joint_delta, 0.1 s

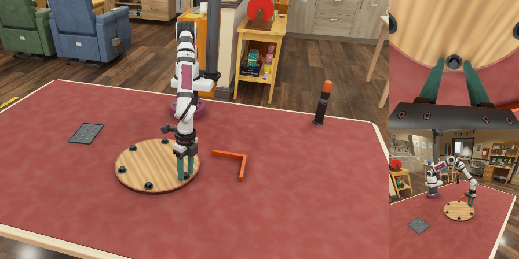R joints -16 53 83 -13 52 -63, 458 131 28, 0 0 -100, -91 41 0, 38. Camera 1225 368 724, -81 -22 -54, -27 96 1

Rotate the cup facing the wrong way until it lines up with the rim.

R501500500500501499494
